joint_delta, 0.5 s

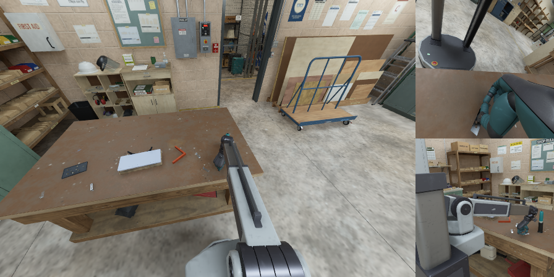R joints 9 76 199 16 -98 -145, 637 -60 6, 12 -12 -99, -70 69 -17, 0, tips 18 40 103, 20 52 102, 7 32 75, -8 28 69, -16 30 60. Torso joints 645. Base. Camera 36 156 872, 73 -13 -67, -18 -98 0

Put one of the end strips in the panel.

R500517496501483505500t500504498i501497499m500501498r500500496l501500501 B500500500
